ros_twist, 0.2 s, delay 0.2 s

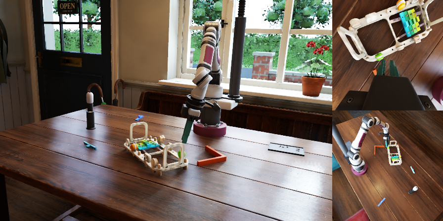R 412 49 95, -3 -25 -97, -85 -50 16, 12. Camera 1375 488 471, -85 -46 -24, -49 87 3

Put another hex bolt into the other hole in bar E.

twist: {linear: {x: -0.038, y: 0.174, z: -0.020}, angular: {x: 0.06, y: 0.17, z: 0.65}}
gripper: {position: 0.012}
